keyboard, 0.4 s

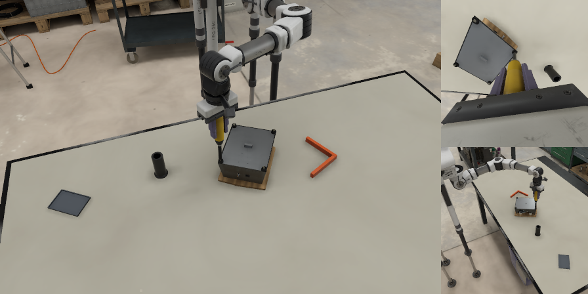R -31 728 776, 0 100 0, -80 0 -60, 30. Base. Camera 954, -3 72 70, 100 4 0

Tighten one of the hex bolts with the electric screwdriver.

> d1 r17 s1 x10
